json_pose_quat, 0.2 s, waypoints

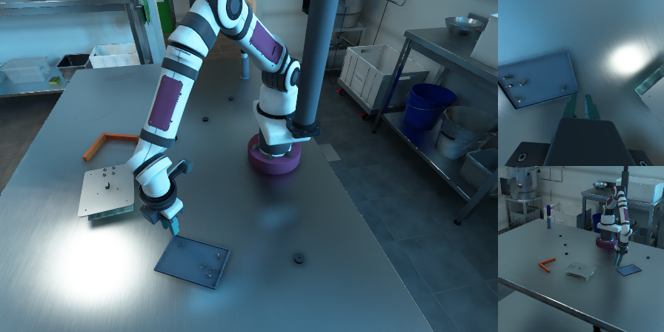R 323 246 45, 5 -18 -98, 68 -71 16, 16. Camera 218 646 588, -15 -72 -68, -98 20 0
{"arm": {"position": [0.323, 0.246, 0.045], "rotation": [0.093, 0.925, 0.369, -0.012], "gripper": 0.016}}

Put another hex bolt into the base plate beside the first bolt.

{"arm": {"position": [0.313, 0.258, 0.040], "rotation": [0.045, 0.952, 0.303, 0.007], "gripper": 0.017}}
